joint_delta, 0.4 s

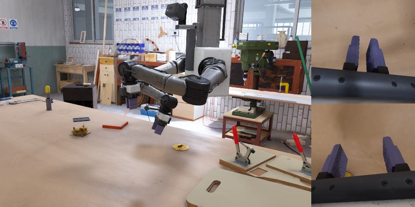R joints 77 -8 -111 108 52 -88 123, 328 135 79, 39 0 -92, 1 -100 0, 64. L joints 75 59 -66 106 90 -104 66, 489 330 268, -7 -3 -100, -34 94 0, 16. Torso joints 318. Base. Camera 630 1553 557, -20 -96 -22, -98 20 1

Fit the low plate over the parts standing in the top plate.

R500499500500500500500500 L500500500500500499499500 B472475607
